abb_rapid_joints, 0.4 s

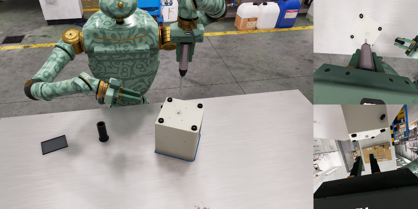R joints 82 31 -62 109 -96 48 -31, 501 67 1047, 9 95 -30, -100 9 0, 23. L joints 156 37 -111 79 -107 142 -19, 487 249 1211, 0 -1 -100, -9 -100 1, 33. Torso joints 223. Base. Camera 1255 89 1667, -75 6 -66, 8 100 0
T_ROB_R: MoveAbsJ [82.0,30.6,-61.6,109.4,-96.1,47.5,-31.2], vmax, fine, tool0;
T_ROB_R: g_MoveTo 22.9;
T_ROB_L: MoveAbsJ [155.7,37.0,-110.6,79.3,-107.1,141.8,-18.8], vmax, fine, tool0;
T_ROB_L: g_MoveTo 33.4;
Set_torso [222.6];
Set_base [0.0,0.0,0.0];

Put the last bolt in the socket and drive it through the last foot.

T_ROB_R: MoveAbsJ [99.6,40.8,-68.4,110.0,-94.4,75.2,-37.5], vmax, fine, tool0;
T_ROB_R: g_MoveTo 28.9;
T_ROB_L: MoveAbsJ [158.0,51.8,-114.9,91.7,-110.7,139.8,-20.7], vmax, fine, tool0;
T_ROB_L: g_MoveTo 23.5;
